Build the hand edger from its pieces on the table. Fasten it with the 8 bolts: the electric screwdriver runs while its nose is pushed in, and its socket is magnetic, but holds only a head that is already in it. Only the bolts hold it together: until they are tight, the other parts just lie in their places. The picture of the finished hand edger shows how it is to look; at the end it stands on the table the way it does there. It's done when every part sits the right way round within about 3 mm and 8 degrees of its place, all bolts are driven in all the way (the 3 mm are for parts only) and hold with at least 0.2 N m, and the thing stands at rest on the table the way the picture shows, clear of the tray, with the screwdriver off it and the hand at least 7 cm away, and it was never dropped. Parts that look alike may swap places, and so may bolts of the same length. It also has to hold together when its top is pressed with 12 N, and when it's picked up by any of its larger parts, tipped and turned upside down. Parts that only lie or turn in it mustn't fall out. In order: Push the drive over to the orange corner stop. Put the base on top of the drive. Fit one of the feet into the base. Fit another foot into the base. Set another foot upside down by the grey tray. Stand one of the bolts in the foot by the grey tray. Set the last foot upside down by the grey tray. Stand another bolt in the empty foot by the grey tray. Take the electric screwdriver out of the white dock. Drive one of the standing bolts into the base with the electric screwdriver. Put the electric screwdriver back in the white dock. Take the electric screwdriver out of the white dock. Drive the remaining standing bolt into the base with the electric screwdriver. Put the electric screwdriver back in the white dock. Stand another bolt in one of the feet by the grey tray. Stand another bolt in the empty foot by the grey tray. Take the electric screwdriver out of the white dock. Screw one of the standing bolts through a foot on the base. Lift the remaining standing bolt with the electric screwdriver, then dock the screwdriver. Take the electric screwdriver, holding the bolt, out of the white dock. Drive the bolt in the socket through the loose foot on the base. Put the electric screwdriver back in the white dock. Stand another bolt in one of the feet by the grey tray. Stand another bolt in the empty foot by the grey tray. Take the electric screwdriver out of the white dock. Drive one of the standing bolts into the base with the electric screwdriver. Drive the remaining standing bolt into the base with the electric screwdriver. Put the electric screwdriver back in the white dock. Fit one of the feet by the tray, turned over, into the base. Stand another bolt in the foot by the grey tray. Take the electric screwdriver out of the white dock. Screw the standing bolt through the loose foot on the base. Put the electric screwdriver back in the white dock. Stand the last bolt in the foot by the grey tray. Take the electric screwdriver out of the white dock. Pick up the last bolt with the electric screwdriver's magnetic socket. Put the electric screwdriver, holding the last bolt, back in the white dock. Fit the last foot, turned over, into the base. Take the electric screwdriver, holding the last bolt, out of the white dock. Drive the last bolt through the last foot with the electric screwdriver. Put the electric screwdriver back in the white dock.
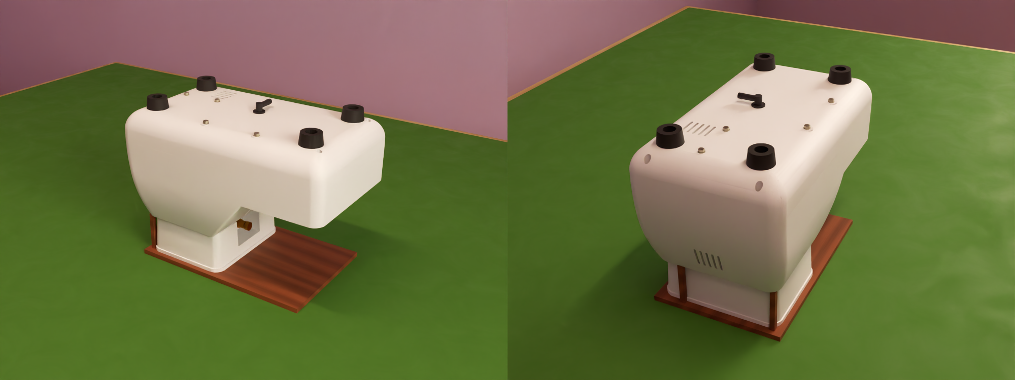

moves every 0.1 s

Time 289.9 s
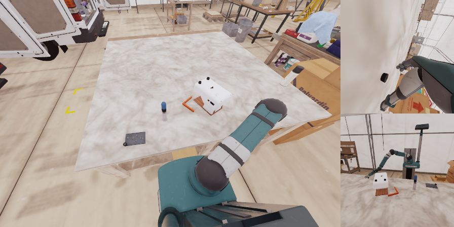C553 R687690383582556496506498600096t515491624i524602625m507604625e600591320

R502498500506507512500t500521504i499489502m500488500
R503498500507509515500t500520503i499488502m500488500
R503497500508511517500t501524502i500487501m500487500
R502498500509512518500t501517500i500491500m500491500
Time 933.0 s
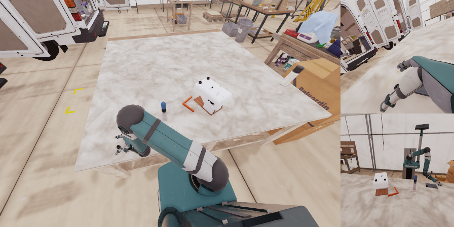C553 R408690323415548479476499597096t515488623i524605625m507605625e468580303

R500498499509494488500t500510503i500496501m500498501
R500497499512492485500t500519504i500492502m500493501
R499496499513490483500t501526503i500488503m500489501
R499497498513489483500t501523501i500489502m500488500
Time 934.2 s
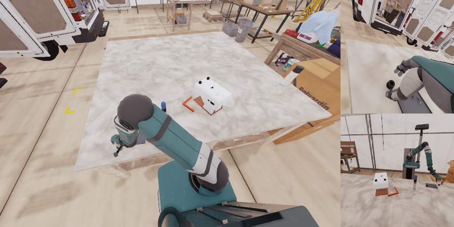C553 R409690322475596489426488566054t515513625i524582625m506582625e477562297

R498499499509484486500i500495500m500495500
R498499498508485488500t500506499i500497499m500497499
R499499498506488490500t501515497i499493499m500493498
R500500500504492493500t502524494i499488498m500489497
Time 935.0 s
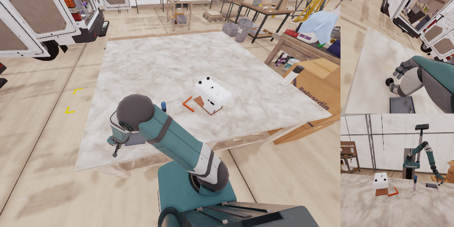C553 R410690322500600500409500541031t516526623i524572625m507572625e478561295

hold
hold
hold
hold
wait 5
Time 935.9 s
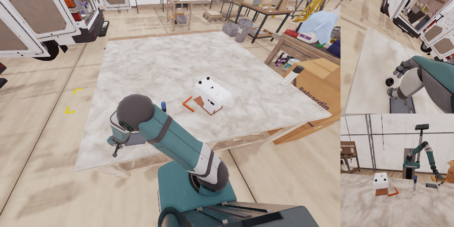C553 R410690322500600500409500541040t515519624i524574625m506574625e478561295

R498504501
R495509502
R495513503
R497514502
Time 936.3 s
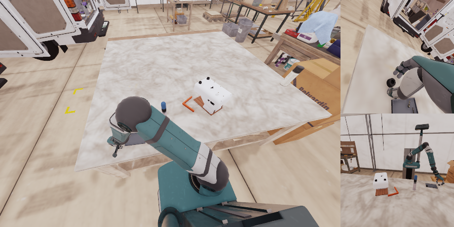C553 R408694323500600500409500541040t515519624i524574625m506574625e476564296

R500513501
R500509501
R499505501
hold
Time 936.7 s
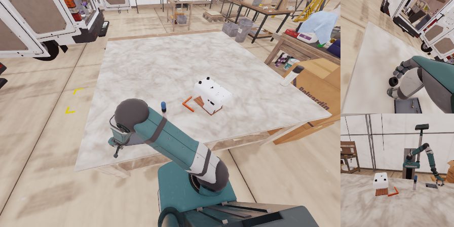C553 R408697323500600500409500541040t515519624i524573625m506574625e473567297

Ri500502500
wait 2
Rt500505500i500496500m500495500
hold
Rt500512500i500489500m500488500
Ri500490500
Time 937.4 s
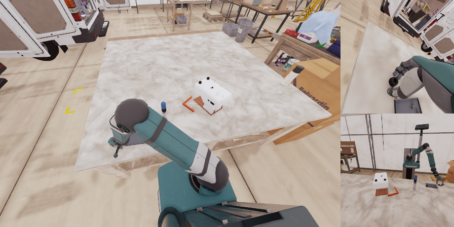C553 R407697323500600500409500541032t515522624i524569625m506568625e473567297

Rt500511500i500495500m500495500
R500502500t501505500i500496500m500497500
Rt501501500i499500500m500499500
Rt501505498i499498499m500498499
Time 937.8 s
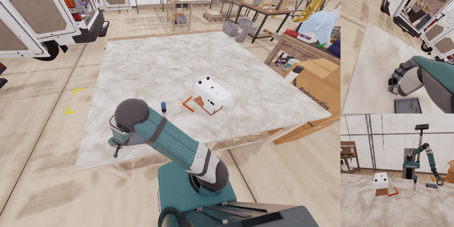C553 R407697323500600500409500541020t515527625i524563626m506562625e473567297

Rt501507498i499497499m500497499
hold
Rt501507498
hold
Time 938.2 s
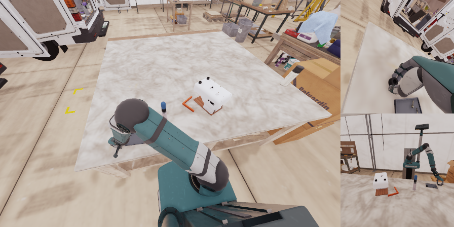C553 R407697323500600500409500541019t515527624i523562625m507561625e473567297

Rt501507499
hold
hold
hold
Rm500497499
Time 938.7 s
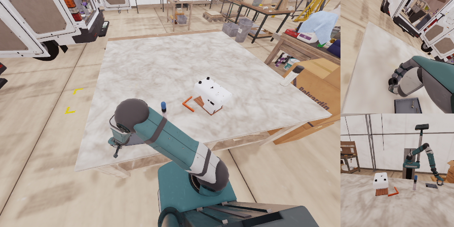C553 R407697323500600500409500541019t515528624i524562625m507561625e473567297

R500500500
R501492500
R503482502500501500500
R510476509500503500500
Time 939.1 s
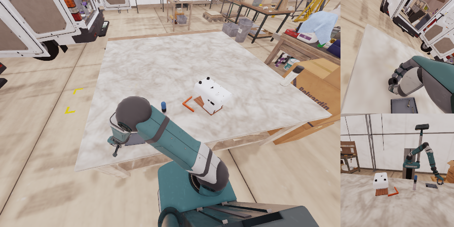C553 R409692324500600500409500542019t515528624i524562625m507561625e475564297

R517475517500505500500t500506499
R525473525500507500500i500497499
R530471531500508499500
R532471533500509499500
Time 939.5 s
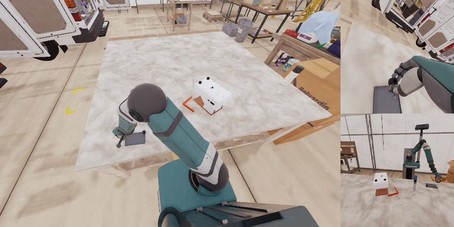C553 R419680335500600500414500552019t515528625i524562625m507561625e486555298

R532472534500509499500
R530471534500509500500
R529470533500509500500
R529469533500509500500
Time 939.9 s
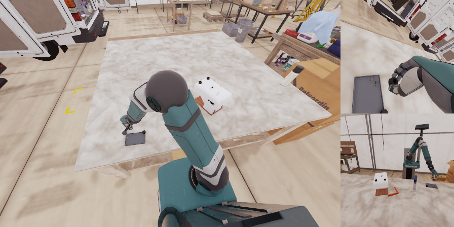C553 R432667348500600500422500563018t515528625i524562625m507561625e498546299

R530469533500509499500
R531470533500509499500
R531471534500509500500
R533473534500510500500
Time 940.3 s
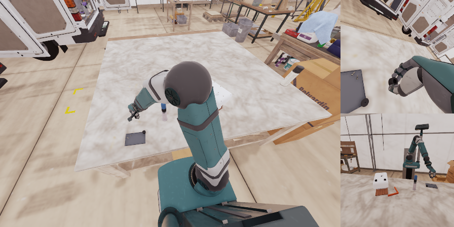C553 R445654362500600500432500573018t515528625i524562625m507561625e509541297

R535474533500510500500
R536478532500510500500
R538483532500510500500
R541490533500510499500
